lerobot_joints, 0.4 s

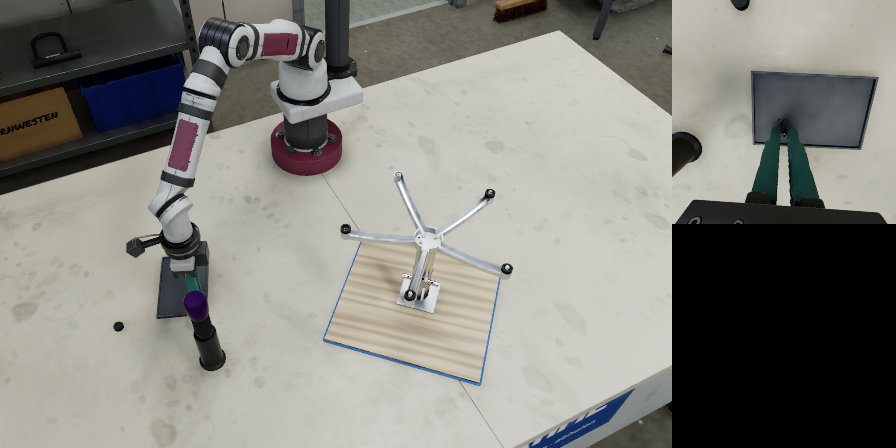R joints 51 53 84 -13 50 -133, 297 -366 20, 1 0 -100, -93 37 -1, 9. Camera 1041 -421 1014, -59 28 -75, 43 90 0
{"j1.pos": 51.1, "j2.pos": 52.8, "j3.pos": 84.3, "j4.pos": -12.7, "j5.pos": 49.7, "j6.pos": -132.6, "grip.pos": 11}

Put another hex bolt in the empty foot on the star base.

{"j1.pos": 51.7, "j2.pos": 52.7, "j3.pos": 83.5, "j4.pos": -13.0, "j5.pos": 50.9, "j6.pos": -133.7, "grip.pos": 12}
